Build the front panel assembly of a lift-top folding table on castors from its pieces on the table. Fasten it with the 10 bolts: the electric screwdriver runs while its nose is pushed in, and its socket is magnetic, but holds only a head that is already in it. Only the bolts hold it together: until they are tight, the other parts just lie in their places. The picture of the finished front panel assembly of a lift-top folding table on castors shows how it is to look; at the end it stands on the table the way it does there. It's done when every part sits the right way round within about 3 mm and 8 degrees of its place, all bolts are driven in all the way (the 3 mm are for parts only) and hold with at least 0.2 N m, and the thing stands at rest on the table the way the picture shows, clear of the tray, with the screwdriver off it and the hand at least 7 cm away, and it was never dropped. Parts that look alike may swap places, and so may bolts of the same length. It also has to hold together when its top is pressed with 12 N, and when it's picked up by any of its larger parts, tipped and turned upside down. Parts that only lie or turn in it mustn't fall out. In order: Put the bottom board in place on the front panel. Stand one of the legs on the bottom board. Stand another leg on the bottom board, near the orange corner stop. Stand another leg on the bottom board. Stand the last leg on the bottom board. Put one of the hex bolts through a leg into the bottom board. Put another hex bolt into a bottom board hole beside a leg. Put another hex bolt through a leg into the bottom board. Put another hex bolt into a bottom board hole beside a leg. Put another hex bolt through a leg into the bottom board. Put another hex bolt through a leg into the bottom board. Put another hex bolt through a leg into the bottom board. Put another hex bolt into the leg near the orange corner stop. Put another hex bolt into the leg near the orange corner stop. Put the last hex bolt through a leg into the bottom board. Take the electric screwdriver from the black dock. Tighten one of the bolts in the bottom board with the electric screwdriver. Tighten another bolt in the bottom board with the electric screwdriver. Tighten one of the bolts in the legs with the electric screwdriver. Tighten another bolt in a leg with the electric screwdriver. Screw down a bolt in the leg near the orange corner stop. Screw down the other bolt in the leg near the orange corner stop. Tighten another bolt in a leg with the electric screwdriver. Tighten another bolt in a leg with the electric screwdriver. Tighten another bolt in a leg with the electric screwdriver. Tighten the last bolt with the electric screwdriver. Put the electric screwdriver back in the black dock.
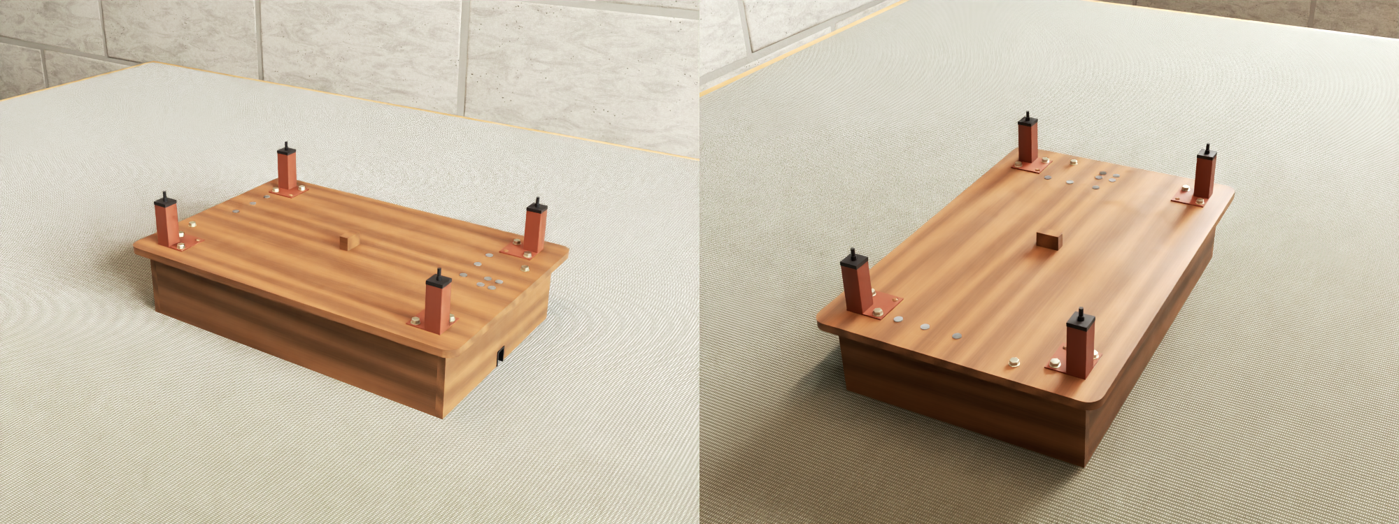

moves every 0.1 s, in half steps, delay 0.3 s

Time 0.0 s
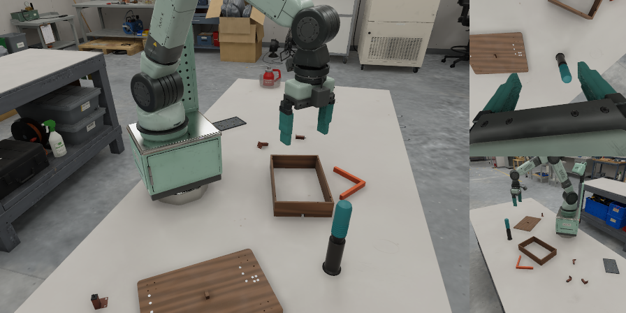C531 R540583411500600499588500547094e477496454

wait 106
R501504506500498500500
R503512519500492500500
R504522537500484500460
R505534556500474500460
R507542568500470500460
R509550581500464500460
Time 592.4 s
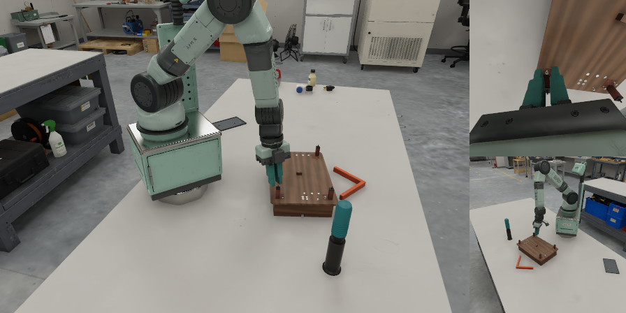C531 R531648455510599487592496538014e501513447

R502464547518460491500
R500472575526440488500e465484480
R495488590532428489500e479510456
R490504598534424491500e493550416
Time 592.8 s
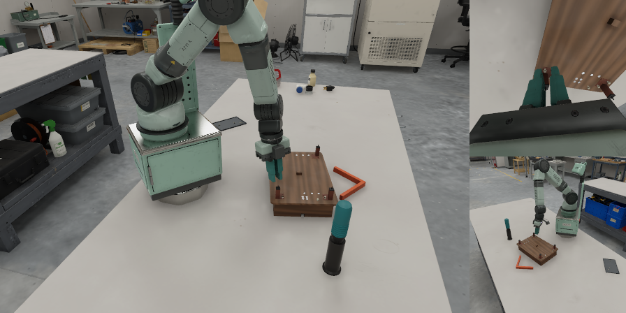C531 R531642458514599492588491546014e494510443

R483510607531420495500
R475512605525424498500
R466512608518424499500
R461512601510430500500
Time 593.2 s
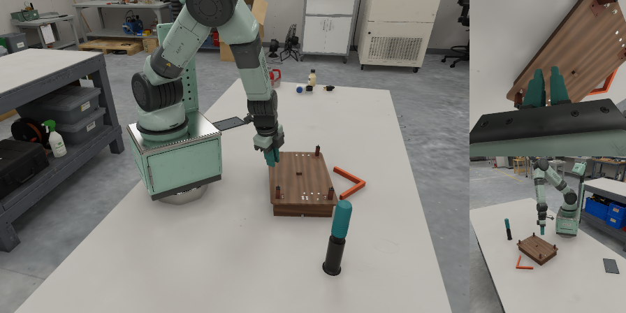C531 R530641478517596524551471581014e492518428

R457512600506432499500
R455512600505434497500
R458512596503438494500
R458512598503442494500
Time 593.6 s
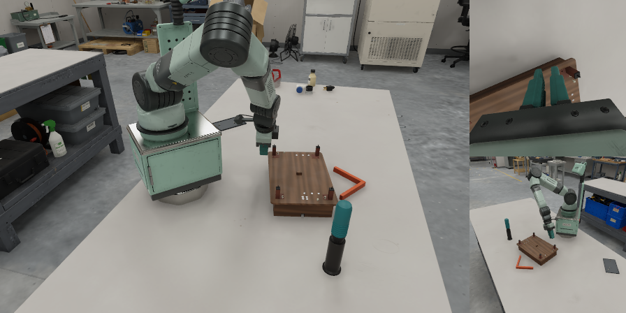C531 R522643501499592539500461592014e503535424

R456512598503446496500
R456512594502452498500
R458512595502458500500
R456512596500464500500
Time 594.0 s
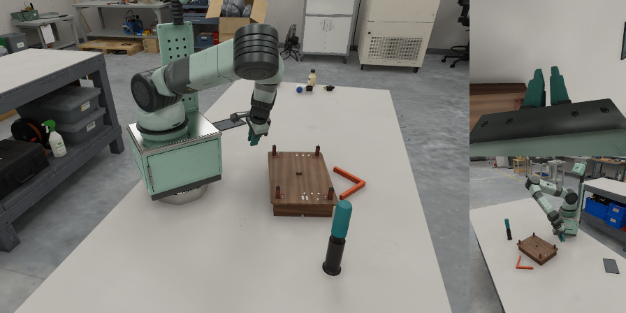C531 R514646521485592537462460583014e515542434

R456512594498470500500
R461512593498474502500
R461512593497482504500
R460512595495488503500
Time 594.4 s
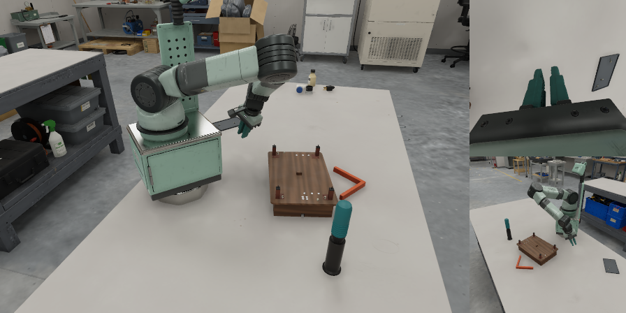C531 R504649545474592530435460564014e530552462

R460512595493490503500
R460514595492492501500
R463514593491494494500
R467514592491494490500
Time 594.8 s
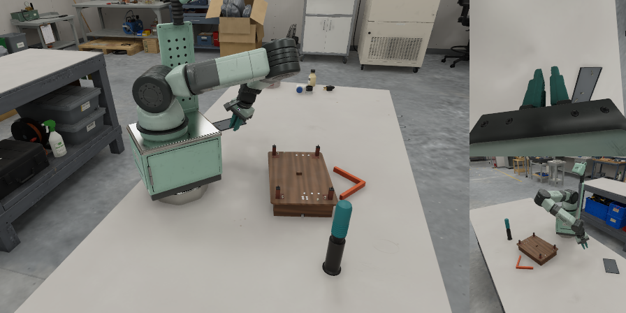C531 R496651563468592524428460557014e533558480

R469514592490496484500
R470516594487498478500
R475516589486498471500
R481516580487500469500
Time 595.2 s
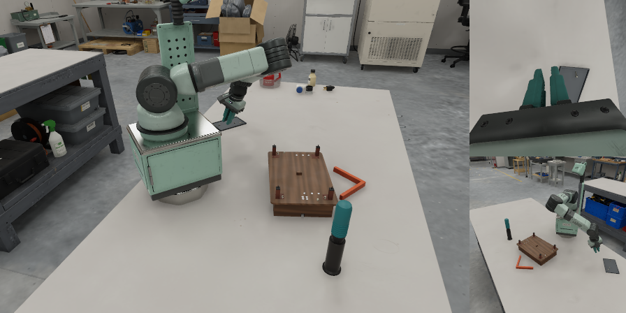C531 R487655586471594515423468555014e527562513

R487518565490502472500
R492522551492500476500
R495524532494500485500e467524541
R496522513499500492500
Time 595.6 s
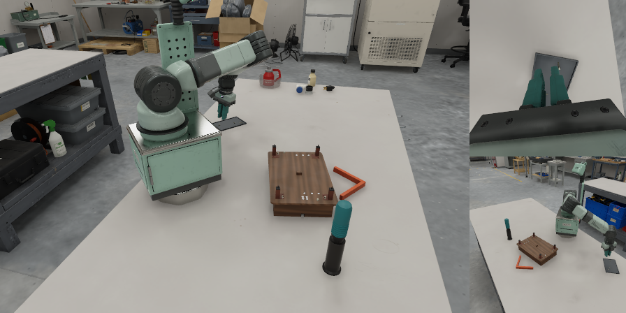C531 R482658605490599504418490557014e512562538

R499514504e502522502
R500508502500500498500
hold
hold
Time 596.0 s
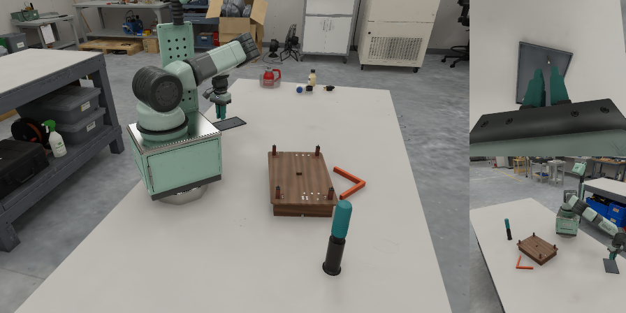C531 R481663611500600501418499557014e507566544

R500500500
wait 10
R498502500
R496512497
R493522495e502518500
R493526495
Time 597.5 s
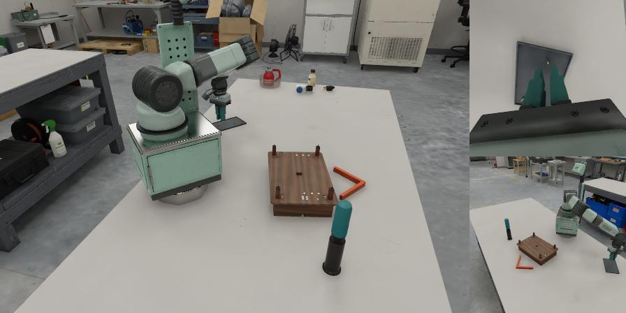C531 R481664611501600501418500557014e508568544

R495524495e504526499
R496518497
R498514500
hold
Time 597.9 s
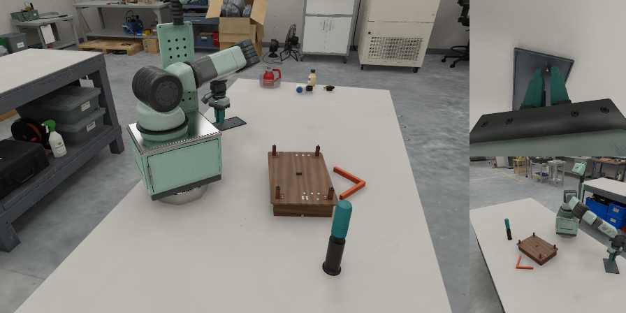C531 R479668610501600501418500557014e508571544

R500502500
R500500500500500500486
hold
R500500500
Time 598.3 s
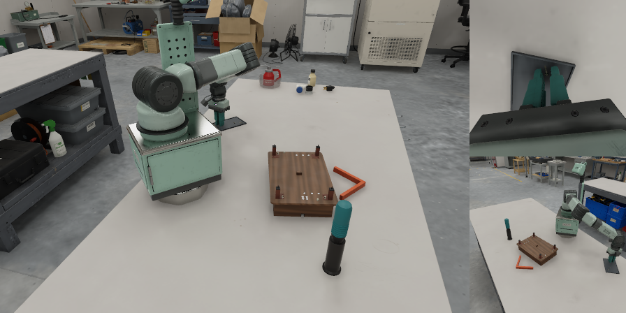C531 R479671610501600501418500557014e508574544

hold
hold
hold
hold
hold
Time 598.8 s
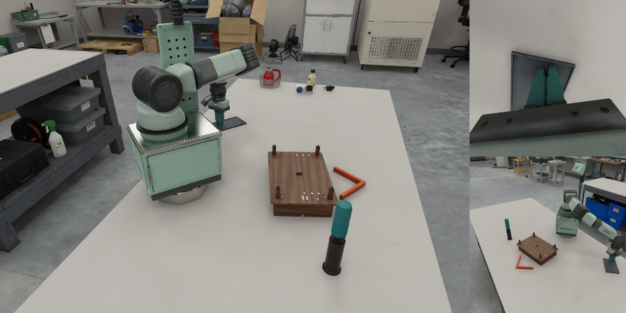C531 R479671610501600501418500557006e508574544

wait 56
R502490498
R502474498
R510460485500506500500
R524454467500514500500
R537468447500522500500
R550488429500530500500
R556502420500534502500
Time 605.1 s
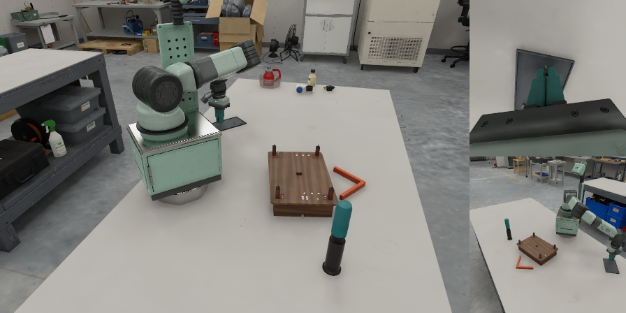C531 R481664607501600501420500560006e511567540

R558504420498536502500
R558504418498536500500
R558504416500536500500e537484423
R554502420500534502500
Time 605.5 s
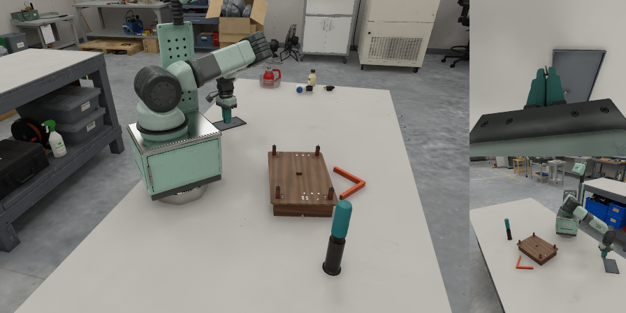C531 R490662594501600501433500575006e519562529

R558502418498536500500
R558504418498534500500
R557504422500534500500
R552504429500530500500
